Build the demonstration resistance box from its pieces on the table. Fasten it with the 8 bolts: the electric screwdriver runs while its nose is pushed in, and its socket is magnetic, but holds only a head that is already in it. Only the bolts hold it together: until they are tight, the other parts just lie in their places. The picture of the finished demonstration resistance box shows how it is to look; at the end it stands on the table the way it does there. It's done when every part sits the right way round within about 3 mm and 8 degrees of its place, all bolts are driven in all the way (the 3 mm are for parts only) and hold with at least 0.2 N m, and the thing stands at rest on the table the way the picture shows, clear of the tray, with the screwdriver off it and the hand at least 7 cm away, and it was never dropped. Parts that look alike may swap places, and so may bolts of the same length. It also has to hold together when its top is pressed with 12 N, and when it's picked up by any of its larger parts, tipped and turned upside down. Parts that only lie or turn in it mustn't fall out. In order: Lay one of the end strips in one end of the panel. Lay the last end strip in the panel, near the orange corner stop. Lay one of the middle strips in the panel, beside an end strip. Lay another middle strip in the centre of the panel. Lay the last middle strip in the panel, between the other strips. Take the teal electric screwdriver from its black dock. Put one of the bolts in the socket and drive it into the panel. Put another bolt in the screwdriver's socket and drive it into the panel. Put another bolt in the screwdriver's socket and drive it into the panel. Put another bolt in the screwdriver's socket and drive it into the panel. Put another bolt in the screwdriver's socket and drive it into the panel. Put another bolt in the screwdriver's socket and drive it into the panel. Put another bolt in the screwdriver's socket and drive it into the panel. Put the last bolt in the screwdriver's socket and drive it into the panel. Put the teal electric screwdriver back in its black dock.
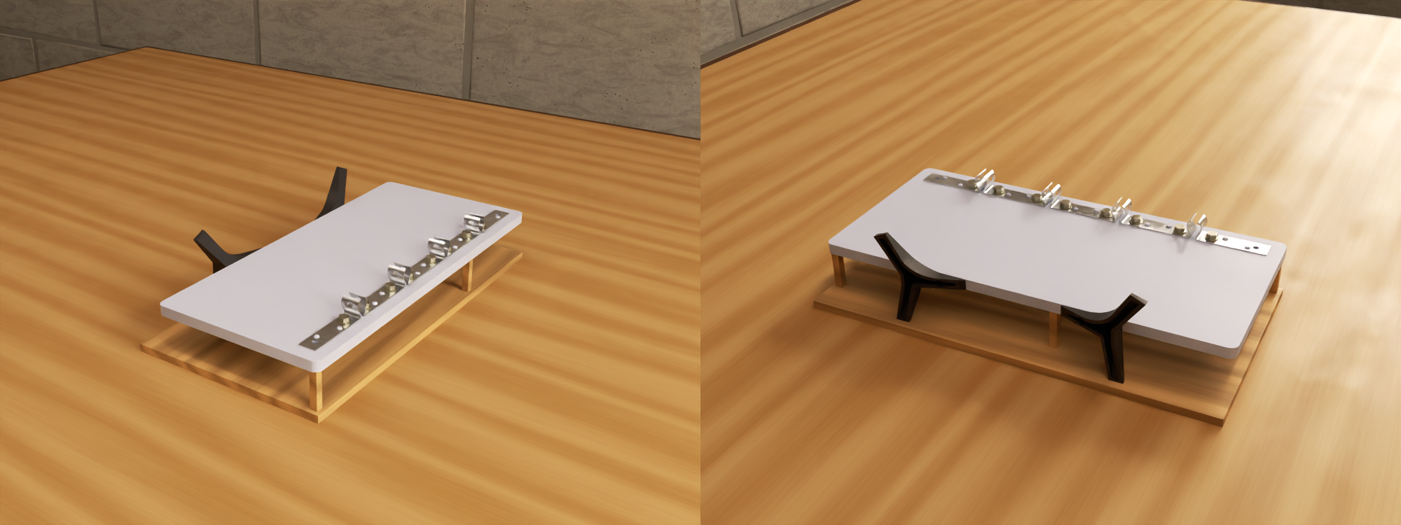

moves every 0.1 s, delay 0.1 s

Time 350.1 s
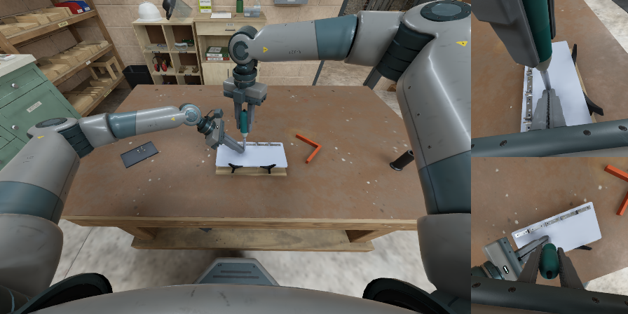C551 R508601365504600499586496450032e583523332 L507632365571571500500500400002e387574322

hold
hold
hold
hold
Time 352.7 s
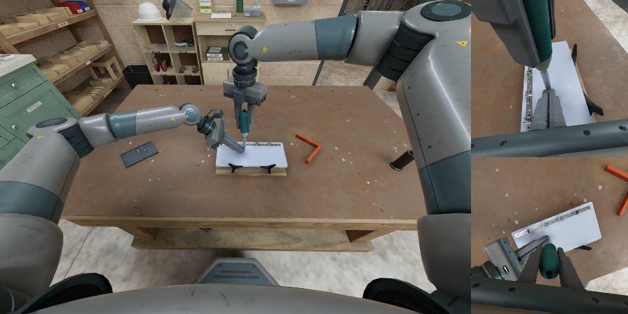C551 R508601365504600499586496450032e583523332 L507632365571571500500500400002e387574322

hold
hold
hold
hold
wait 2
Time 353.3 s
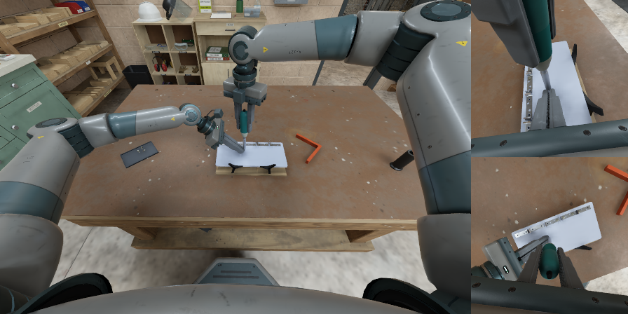C551 R508601365504600500586496450032e583523332 L507632365571571500500500400002e387574322

hold
hold
hold
hold
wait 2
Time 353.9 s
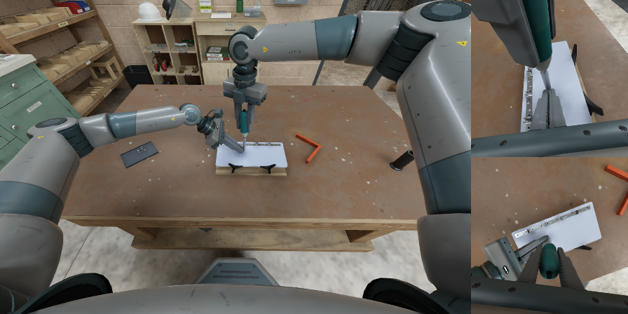C551 R508601365504600499586496450032e583523332 L507632365571571500500500400002e387574322

hold
hold
hold
hold
hold
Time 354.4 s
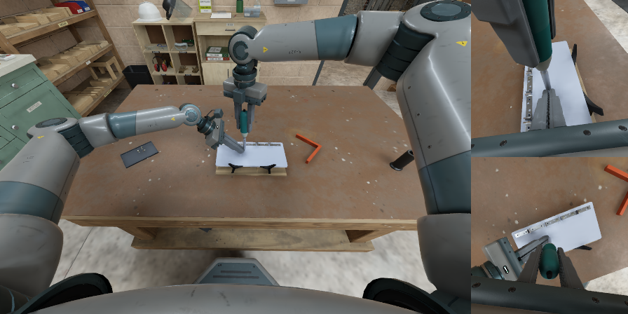C551 R508601365504600499586496450032e583523332 L507632365571571500500500400002e387574322

hold
hold
hold
hold
hold
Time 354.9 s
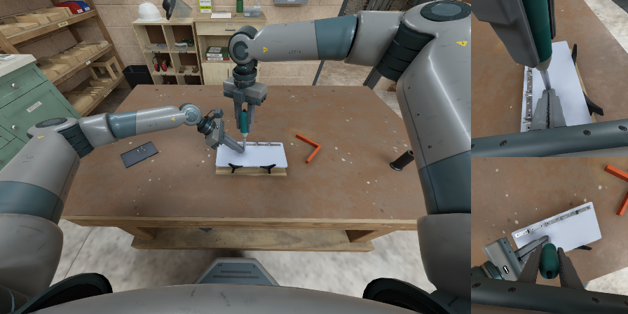C551 R508601365504600499586496450032e583523332 L507632365571571500500500400002e387574322

hold
hold
hold
hold
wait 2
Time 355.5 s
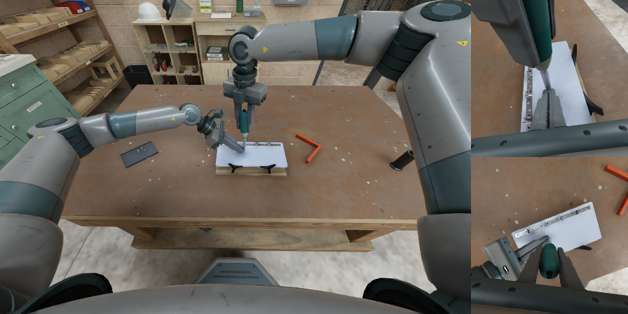C551 R508601365504600499586496450032e583523332 L507632365571571500500500400002e387574322

hold
hold
hold
hold
hold
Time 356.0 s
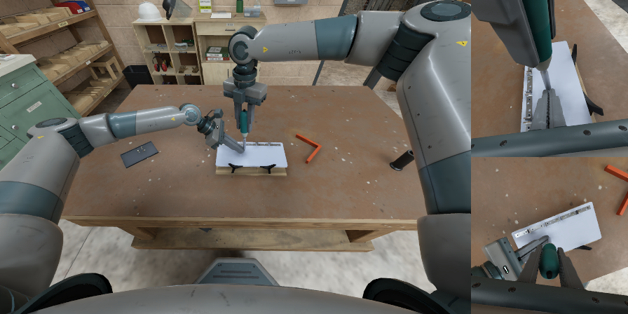C551 R508601365504600499586496450032e583523332 L507632365571571500500500400002e387574322

hold
hold
hold
hold
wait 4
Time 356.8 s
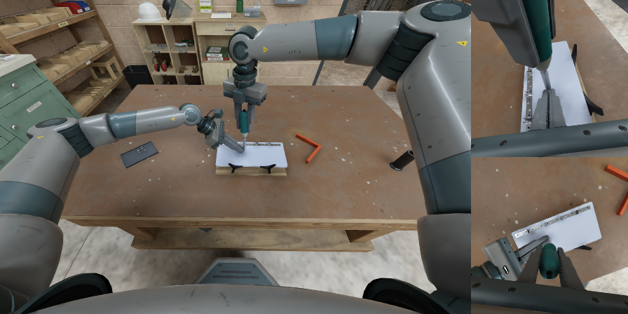C551 R508601365504600499586496450032e583523332 L507632365571571500500500400002e387574322

hold
hold
hold
hold
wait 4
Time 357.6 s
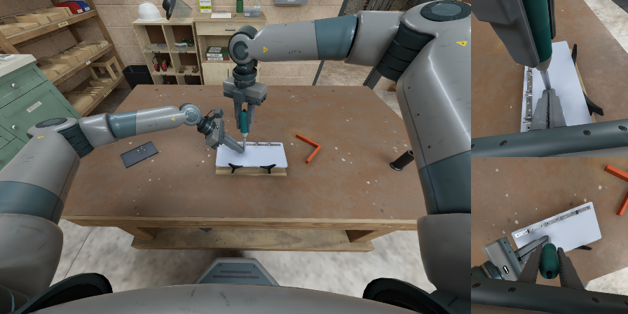C551 R508601365504600499586496450032e583523332 L507632365571571500500500400002e387574322

hold
hold
hold
hold
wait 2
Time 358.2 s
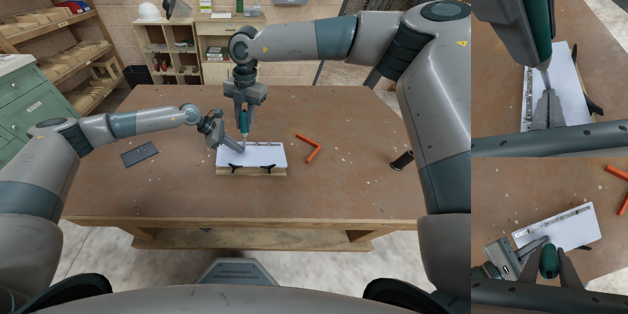C551 R508601365504600499586496450032e583523332 L507632365571571500500500400002e387574322

hold
hold
hold
hold
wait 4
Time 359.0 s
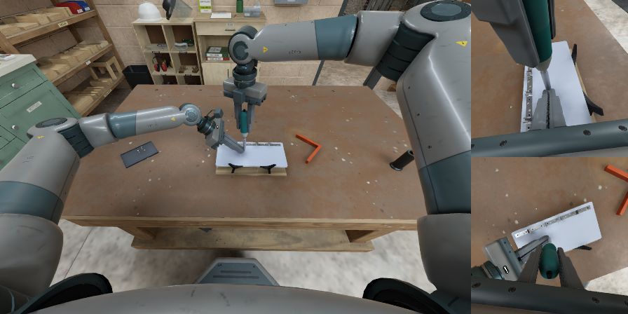C551 R508601365504600499586496450032e583523332 L507632365571571500500500400002e387574322

hold
hold
hold
hold
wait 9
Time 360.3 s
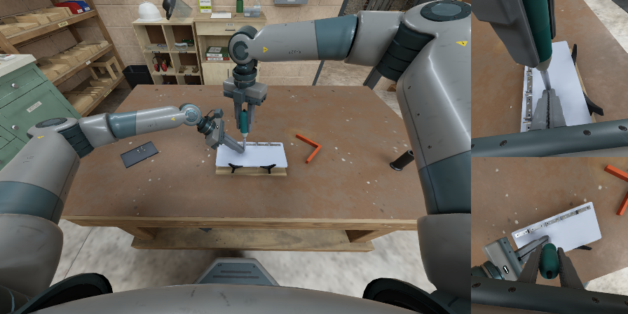C551 R508601365504600499586496450032e583523332 L507632365571571500500500400002e387574322

hold
hold
hold
hold
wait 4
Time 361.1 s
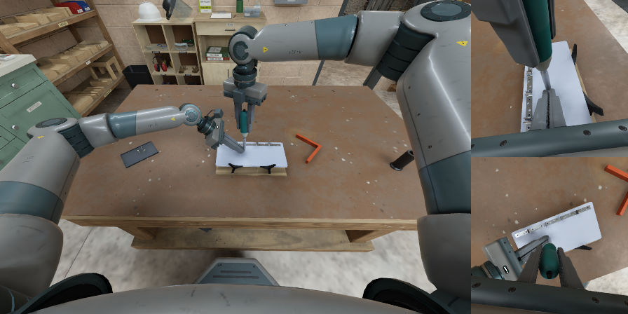C551 R508601365504600499586496450032e583523332 L507632365571571500500500400002e387574322

hold
hold
hold
hold
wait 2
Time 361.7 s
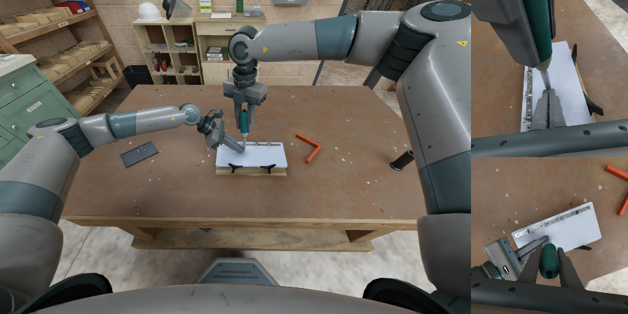C551 R508601365504600499586496450032e583523332 L507632365571571500500500400002e387574322

hold
hold
hold
hold
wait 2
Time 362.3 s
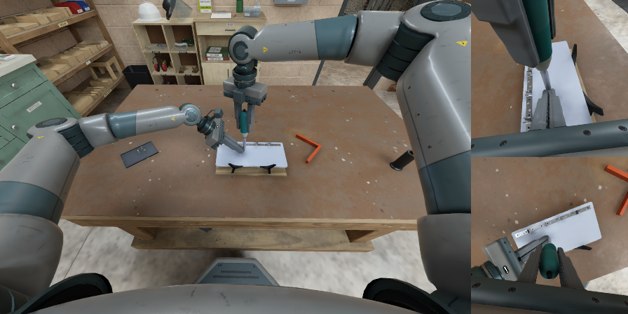C551 R508601365504600499586496450032e583523332 L507632365571571500500500400002e387574322

hold
hold
hold
hold
hold
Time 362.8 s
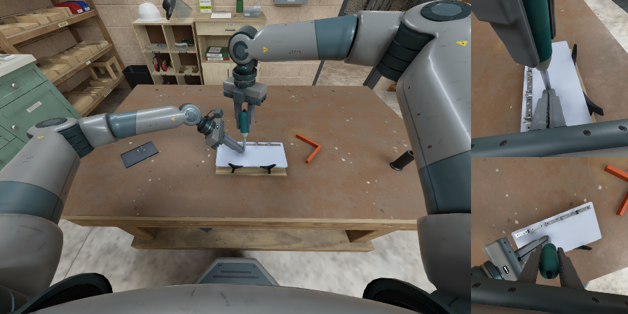C551 R508601365504600499586496450032e583523332 L507632365571571500500500400002e387574322

hold
hold
hold
hold
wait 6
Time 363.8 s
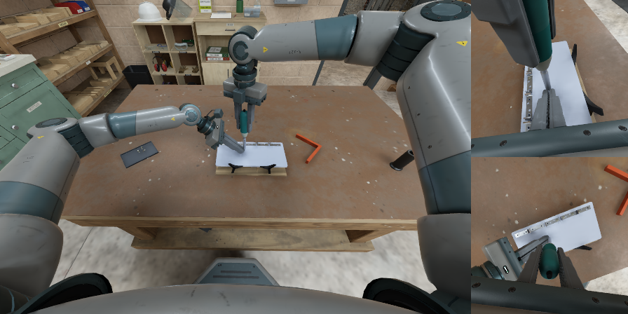C551 R508601365504600499586496450032e583523332 L507632365571571500500500400002e387574322

hold
hold
hold
hold
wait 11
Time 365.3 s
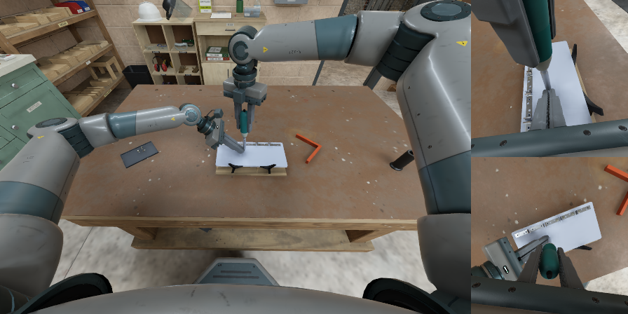C551 R508601365504600499586496450032e583523332 L507632365571571500500500400002e387574322

hold
hold
hold
hold
hold
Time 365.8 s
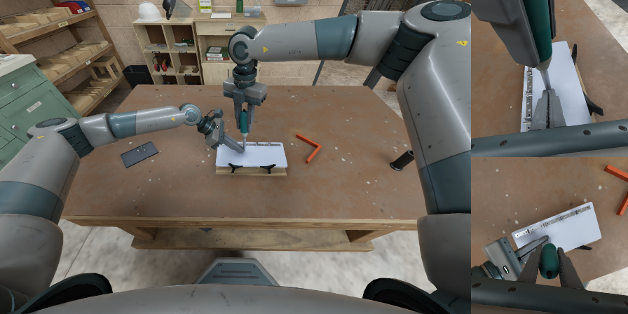C551 R508601365504600500586496450032e583523332 L507632365571571500500501400002e387574322

hold
hold
hold
hold
hold
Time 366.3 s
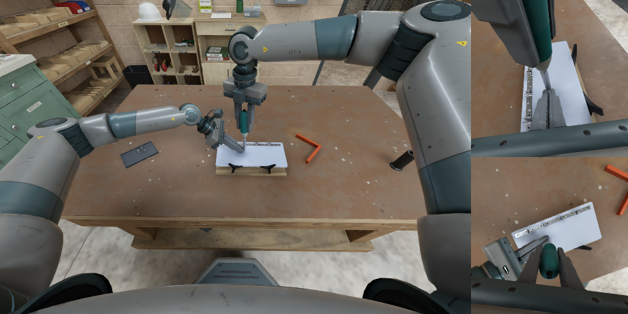C551 R508601365504600500586496450032e583523332 L507632365571571500500500400002e387574322

hold
hold
hold
hold
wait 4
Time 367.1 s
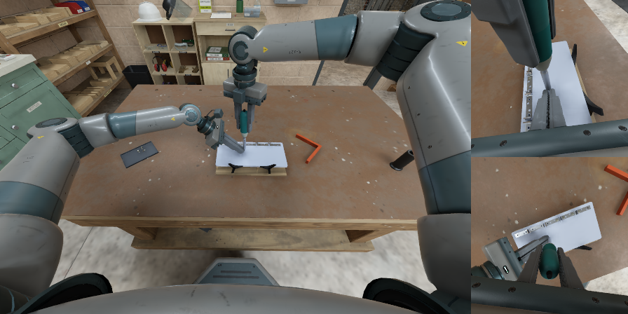C551 R508601365504600499586496450032e583523332 L507632365571571500500500400002e387575322

hold
hold
hold
hold
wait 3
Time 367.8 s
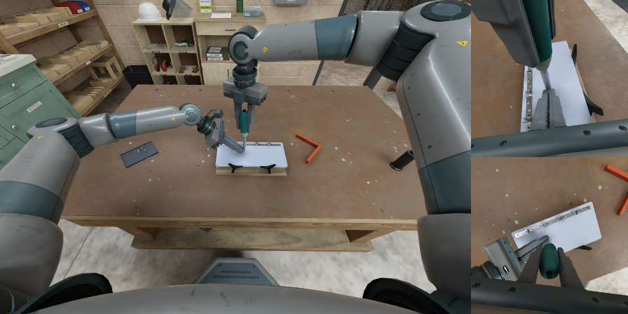C551 R508601365504600499586496450032e583523332 L507632365571571500500500400002e387574322

hold
hold
hold
hold
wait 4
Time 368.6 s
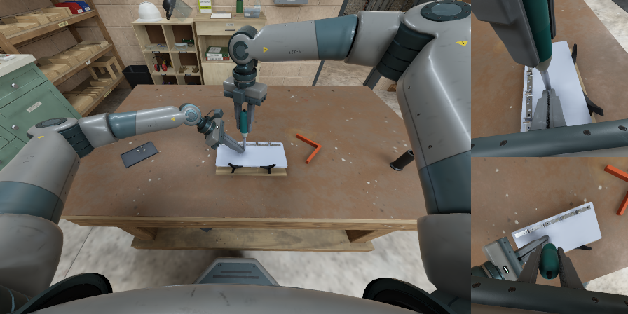C551 R508601365504600500586496450032e583523332 L507632365571571500500500400002e387574322

hold
hold
hold
hold
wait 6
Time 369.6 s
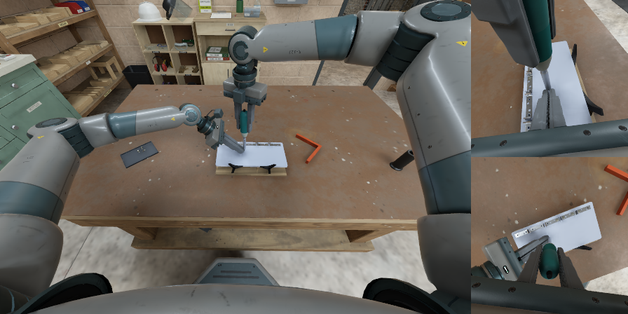C551 R508601365504600499586496450032e583523332 L507632365571571500500500400002e387574322

hold
hold
hold
hold
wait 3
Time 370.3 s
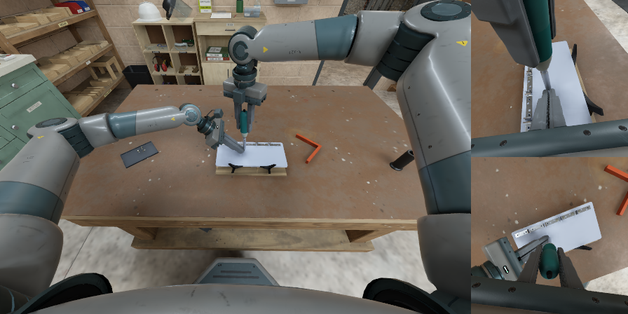C551 R508601365504600499586496450032e583523332 L507632365571571500500500400002e387574322

hold
hold
hold
hold
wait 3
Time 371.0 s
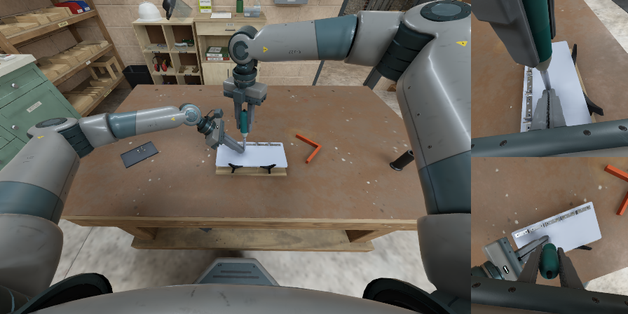C551 R508601365504600499586496450032e583523332 L507632365571571500500500400002e387574322

hold
hold
hold
hold
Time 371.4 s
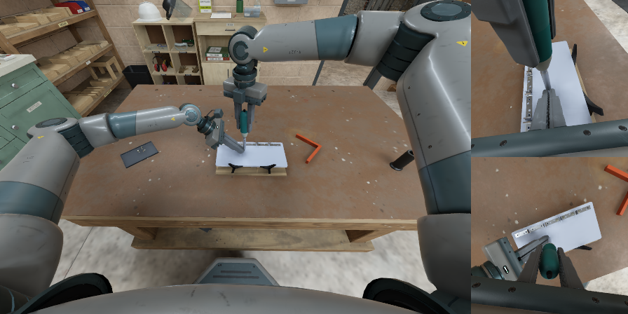C551 R508601365504600499586496450032e583523332 L507632365571571500500500400002e387574322

hold
hold
hold
hold
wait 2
